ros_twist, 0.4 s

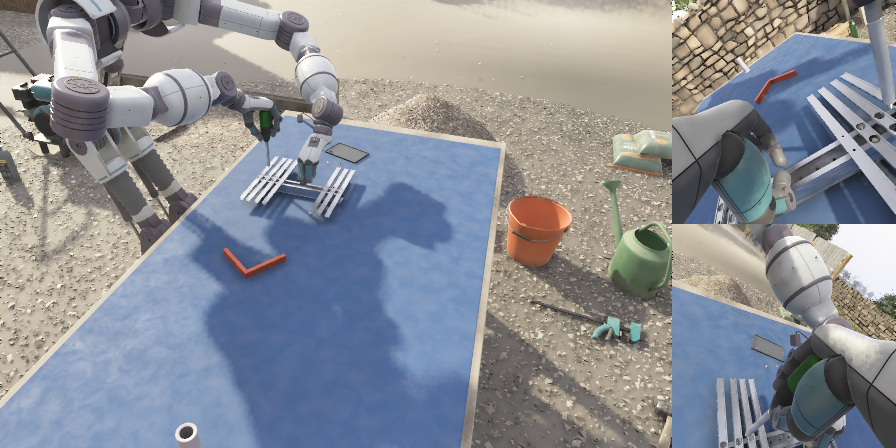R 542 -17 201, 13 15 -98, 55 81 20, 21, tips 21 36 153, 34 76 154, 9 77 154. L 695 -32 45, 0 -13 -99, -1 99 -13, 0, tips 24 -44 133, 27 -72 136, 9 -54 93. Base. Camera 1231 -1426 968, -24 77 -59, 95 31 2

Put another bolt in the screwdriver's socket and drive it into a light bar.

right_twist: {linear: {x: -0.001, y: -0.002, z: -0.024}, angular: {x: 0.00, y: 0.00, z: 0.00}}
right_gripper: {position: 0.006}
right_thumb: {thumb_x: 0.000, thumb_y: 0.000, thumb_z: 0.000}
right_index: {index_x: 0.000, index_y: 0.000, index_z: 0.000}
right_middle: {middle_x: 0.000, middle_y: 0.000, middle_z: 0.000}
left_twist: {linear: {x: 0.000, y: 0.000, z: 0.000}, angular: {x: 0.00, y: 0.00, z: 0.00}}
left_gripper: {position: 0.000}
left_thumb: {thumb_x: 0.000, thumb_y: 0.000, thumb_z: 0.000}
left_index: {index_x: 0.000, index_y: 0.000, index_z: 0.000}
left_middle: {middle_x: 0.000, middle_y: 0.000, middle_z: 0.000}
cmd_vel: {linear: {x: 0.000, y: 0.000}, angular: {z: 0.000}}
